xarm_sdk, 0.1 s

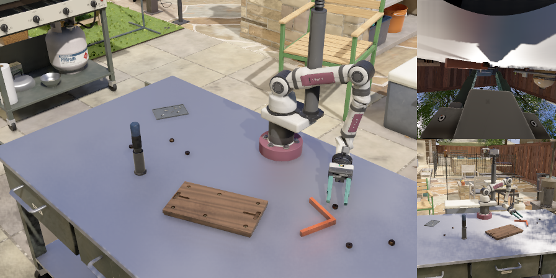R 149 363 31, 81 47 -35, -50 87 0, 44. Camera 1370 1070 1114, -58 -63 -52, -72 69 -3
arm.set_servo_cartesian([149.2, 363.3, 31.2, 179.3, 69.6, -150.6])
arm.set_gripper_position(467)

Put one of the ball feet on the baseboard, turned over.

arm.set_servo_cartesian([149.4, 362.2, 28.2, 179.4, 69.6, -150.5])
